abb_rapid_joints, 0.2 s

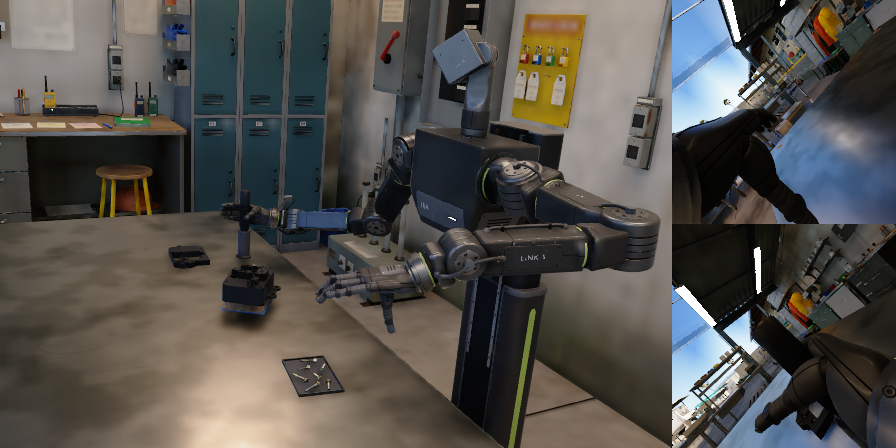R joints 168 144 -140 66 147 -42 -26, 428 -617 155, 86 50 8, 49 -86 15, 81, tips 12 -9 104, 18 87 105, 4 88 105, -11 88 102, -23 87 86. L joints 62 87 -67 107 91 -23 -5, 543 370 258, 39 -16 -91, -84 34 -43, 81, tips 12 28 93, 18 -106 93, 3 -106 95, -10 -106 92, -25 -102 73. Torso joints 712. Base. Camera 1024 1227 699, -44 -85 -28, -90 44 6
T_ROB_R: MoveAbsJ [167.9,144.2,-140.0,66.3,147.0,-42.1,-25.6], vmax, fine, tool0;
T_ROB_R: g_MoveTo 80.6;
T_ROB_R: Set_thumb [12.3,-8.6,103.8];
T_ROB_R: Set_index [17.6,87.1,104.8];
T_ROB_R: Set_middle [3.6,88.2,105.2];
T_ROB_R: Set_ring [-10.6,87.9,102.3];
T_ROB_R: Set_little [-23.3,87.0,86.2];
T_ROB_L: MoveAbsJ [61.9,87.0,-67.3,107.2,91.4,-23.3,-4.9], vmax, fine, tool0;
T_ROB_L: g_MoveTo 80.6;
T_ROB_L: Set_thumb [12.2,27.5,92.9];
T_ROB_L: Set_index [17.8,-106.1,93.2];
T_ROB_L: Set_middle [3.3,-106.3,94.8];
T_ROB_L: Set_ring [-10.4,-106.5,91.8];
T_ROB_L: Set_little [-24.8,-102.3,73.5];
Set_torso [712.4];
Set_base [0.0,0.0,0.0];

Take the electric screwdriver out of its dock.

T_ROB_R: MoveAbsJ [168.3,144.3,-140.4,66.4,146.8,-41.6,-25.7], vmax, fine, tool0;
T_ROB_R: Set_thumb [12.3,-8.7,104.1];
T_ROB_R: Set_middle [3.6,88.0,105.2];
T_ROB_R: Set_little [-23.3,87.1,86.6];
T_ROB_L: MoveAbsJ [61.9,86.9,-67.3,107.1,91.5,-23.3,-5.0], vmax, fine, tool0;
T_ROB_L: Set_thumb [12.1,27.7,92.8];
T_ROB_L: Set_index [17.7,-105.7,93.8];
T_ROB_L: Set_middle [2.9,-106.9,94.3];
T_ROB_L: Set_ring [-10.4,-106.6,91.7];
T_ROB_L: Set_little [-24.5,-102.8,73.2];
Set_base [0.0,-0.1,0.0];
